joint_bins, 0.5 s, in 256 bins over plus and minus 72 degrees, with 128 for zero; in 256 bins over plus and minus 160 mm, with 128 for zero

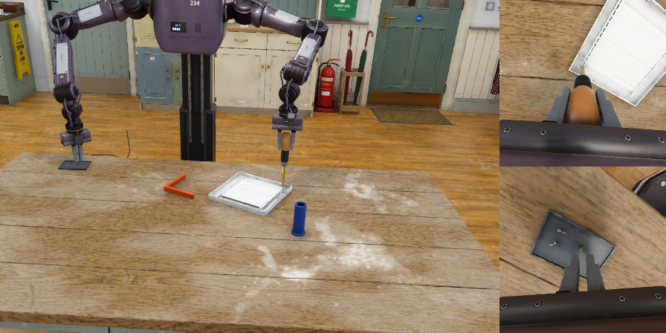R joints 31 72 -84 86 -37 -12 58, 295 -440 36, 0 0 -100, -62 78 0, 10. L joints 42 72 -63 93 -71 -14 -75, 407 415 188, 0 0 -100, 0 -100 0, 35. Torso joints 898. Base. Camera 2054 354 862, -91 -4 -42, -6 100 4

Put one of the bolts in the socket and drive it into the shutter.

128 128 128 128 128 128 128 23 128 128 128 128 128 128 128 57 128 128 128 128
